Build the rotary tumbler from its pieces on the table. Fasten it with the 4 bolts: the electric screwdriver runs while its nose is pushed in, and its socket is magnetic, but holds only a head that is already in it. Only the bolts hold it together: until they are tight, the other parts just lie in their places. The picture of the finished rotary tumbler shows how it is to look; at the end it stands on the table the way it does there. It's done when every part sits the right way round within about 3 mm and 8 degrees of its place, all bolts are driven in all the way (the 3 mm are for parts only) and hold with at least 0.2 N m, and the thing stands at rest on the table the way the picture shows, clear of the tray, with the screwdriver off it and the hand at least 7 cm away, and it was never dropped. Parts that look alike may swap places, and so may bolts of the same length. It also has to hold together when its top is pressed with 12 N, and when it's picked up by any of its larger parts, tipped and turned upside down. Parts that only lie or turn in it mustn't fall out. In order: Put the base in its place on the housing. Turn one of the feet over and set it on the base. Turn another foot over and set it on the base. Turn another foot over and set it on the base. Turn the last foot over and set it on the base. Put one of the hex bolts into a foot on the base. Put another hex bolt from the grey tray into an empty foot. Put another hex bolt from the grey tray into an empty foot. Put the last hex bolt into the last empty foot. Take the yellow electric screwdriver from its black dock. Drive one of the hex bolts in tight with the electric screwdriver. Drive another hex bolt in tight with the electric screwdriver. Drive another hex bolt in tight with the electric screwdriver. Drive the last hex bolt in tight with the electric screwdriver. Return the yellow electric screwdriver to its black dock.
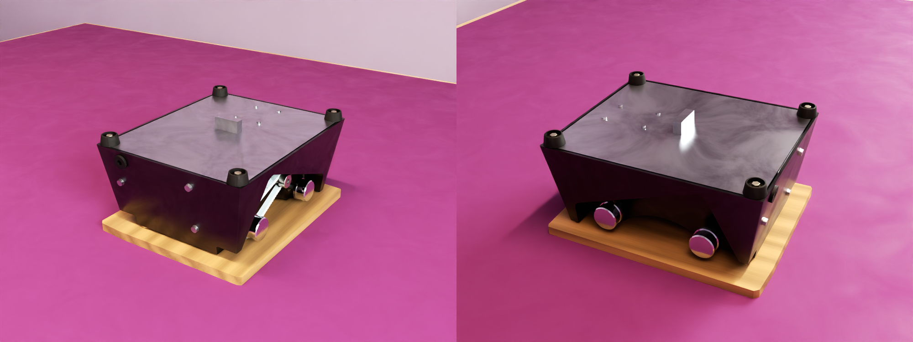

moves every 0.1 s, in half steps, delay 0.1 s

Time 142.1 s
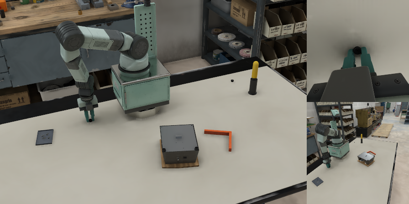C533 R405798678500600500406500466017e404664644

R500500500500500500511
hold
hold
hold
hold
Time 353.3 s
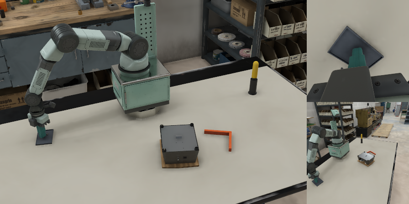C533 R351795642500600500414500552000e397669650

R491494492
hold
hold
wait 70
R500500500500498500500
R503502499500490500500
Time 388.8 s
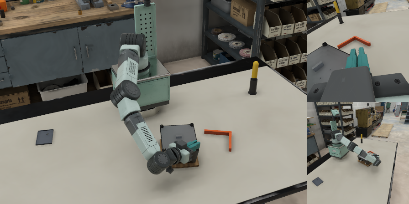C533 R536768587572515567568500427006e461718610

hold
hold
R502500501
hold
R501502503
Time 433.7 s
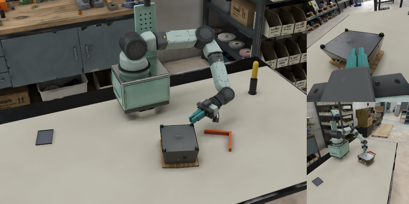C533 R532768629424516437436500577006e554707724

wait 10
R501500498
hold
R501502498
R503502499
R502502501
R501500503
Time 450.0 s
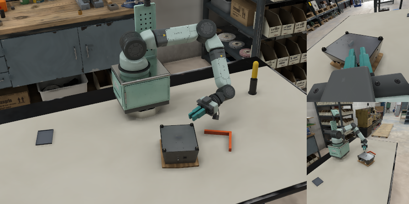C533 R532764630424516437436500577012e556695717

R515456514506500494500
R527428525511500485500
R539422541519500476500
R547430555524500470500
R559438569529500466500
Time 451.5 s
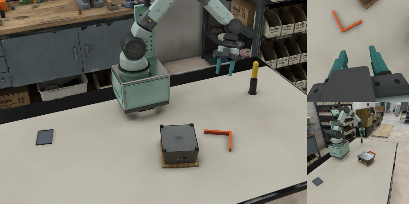C533 R577734678482590460408499539052e524632712

R576488584537448492500
R578492585535446495500
R577498582533446499500
R577502587531442502500
R573506585526442503500
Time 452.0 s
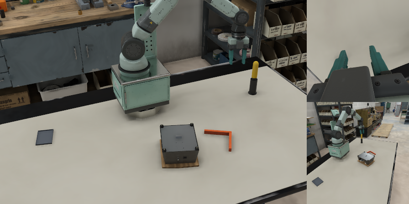C533 R597731700500599487400499491052e524632704

R575510586519442504500
R577514582514442504500
R575516581508442502500
R572520579502444501500
R569528577500450500500
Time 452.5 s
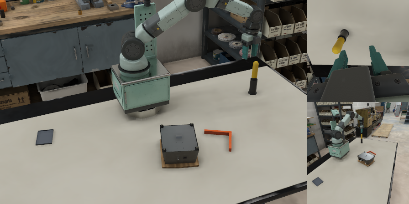C533 R618734724499600500422500438052e542652706

R562536569500458500500
R543542546500476500500
R524540526501490498500
R513528510
R505512503
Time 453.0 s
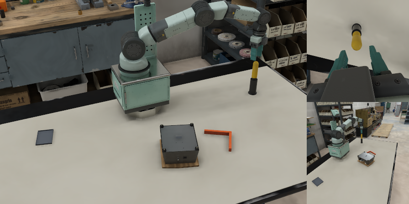C533 R628743735499600500436500423052e551670713

hold
hold
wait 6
R500502500
R503508499
R503522499500500500492
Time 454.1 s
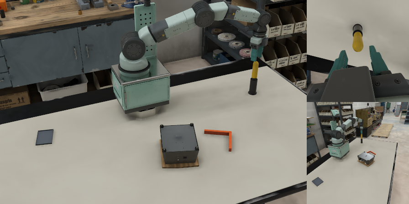C533 R628744735500600500436500423052e551671713

R504542498
R504562498
R503576499
R501574503
R499560502
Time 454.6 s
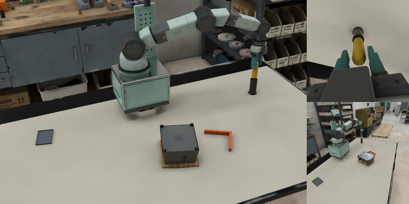C533 R629760734499600500436500423044e554679714

R500536500
R499522497
R499510497500500500460
R501504498500500500460
R500500500500500500460
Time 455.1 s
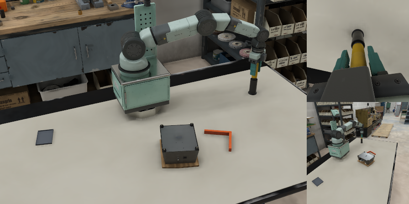C533 R629766734500600500436500423044e554681714

R499500502500500500460
R499500502500500500470
hold
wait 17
R500498500
R500492500
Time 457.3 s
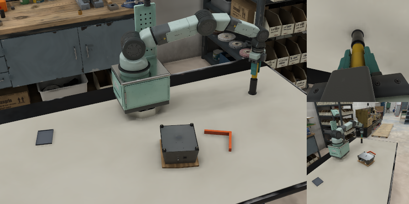C533 R629766734500600500436500423030e554681714

R499478502
R499458502
R498430499
R499408497
R499400495
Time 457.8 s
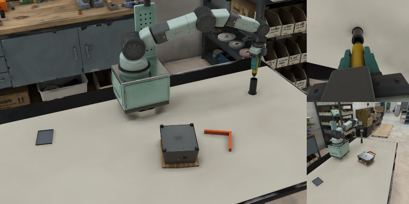C533 R629755734500600500436500423030e553677714

R494406487
R483416469
R471434451
R455448430
R445458415
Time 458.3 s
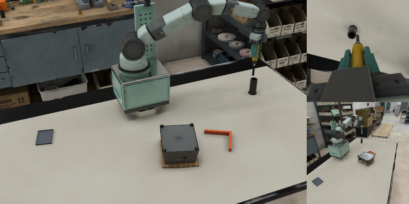C533 R624734727500600500436500423030e547662709

R442470406e449422436
R443480404
R441486403
R439488402
R439488402
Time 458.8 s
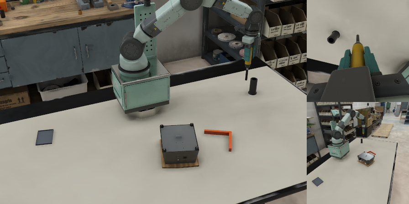C533 R607728699500600501436500423030e532639692

R440490400
R437490398
R435492397
R434494399
R434498403
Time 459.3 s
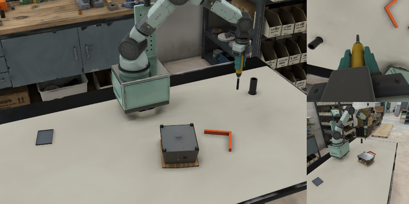C533 R593727676500600501436500423030e521632683

R435498404
R436496407
R440498409
R441502407
R445502408
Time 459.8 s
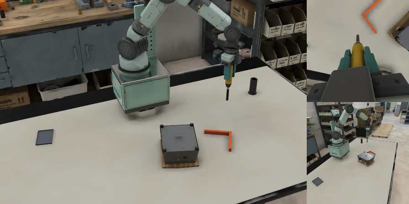C533 R575727649500600501436500423030e509626672

R446500410
R443500404
R442502401
R441504399
R439506397
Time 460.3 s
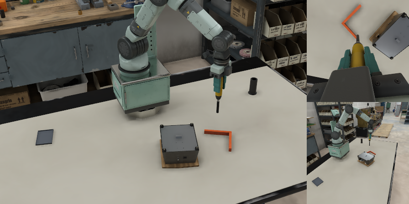C533 R561727627500600501436500423030e503626665

R438506399
R440508400
R443514404
R442518406
R447524411
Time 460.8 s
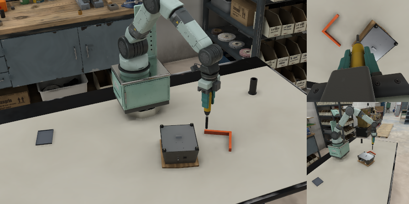C533 R544731598500600501436500423030e497632650

R457526424
R469528445
R484526468
R494520483
hold
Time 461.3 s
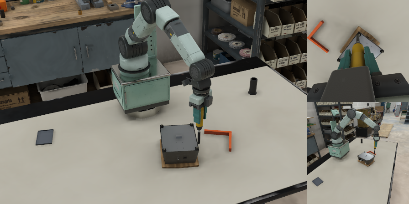C533 R537737586500600501436500423030e496638643

R501500498
hold
hold
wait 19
R497500501
R496502502
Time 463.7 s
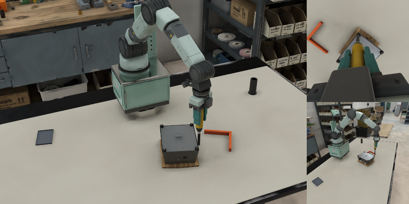C533 R537738585500600500436500423030e496638642

R495504504
R495504504
R495506504
R496506502
R497506501
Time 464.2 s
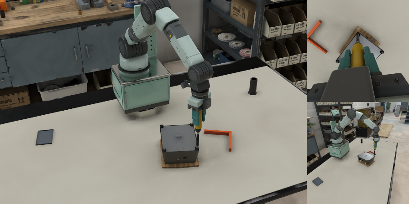C533 R536740586500600500436500423030e495638642

hold
R499502502
hold
R500500500
R501500498
R501502498
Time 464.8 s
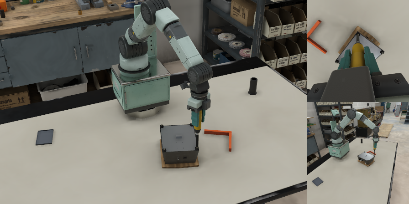C533 R536741586500600500436500423030e495638642

hold
R501502498
hold
R501500498500504500500
R501500498500514500500
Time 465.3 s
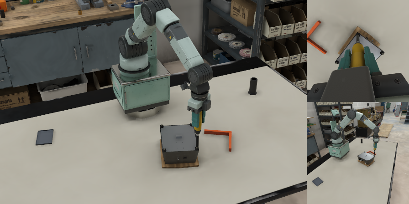C533 R536741586500600500436500423030e496639641

R501500498500524500500
R501502498500534500500
R500500500500538500500
R500500500500540500500
R500500500498540499500
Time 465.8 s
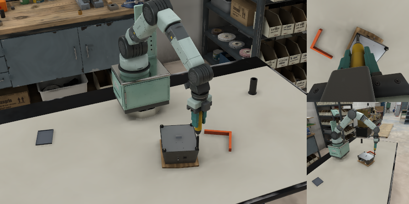C533 R536741585500600501420500440030e498639642

R498502499498542499500
R500500500500540500500
R500500500500540500500
R500500500500538500500
R499500502500532500500
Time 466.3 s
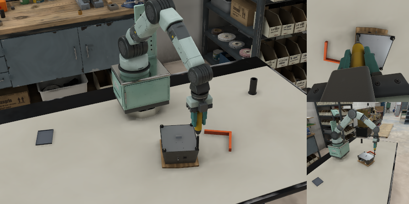C533 R536742585500600500403500476030e501639644

R499500502500524500500
hold
R501500503
R498500503
hold
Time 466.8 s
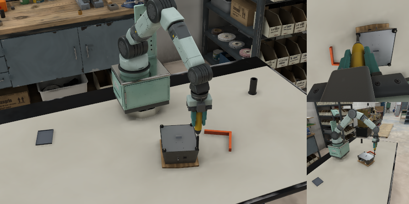C533 R536742586500600500401500490030e501639645

hold
hold
hold
hold
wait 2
R498500499
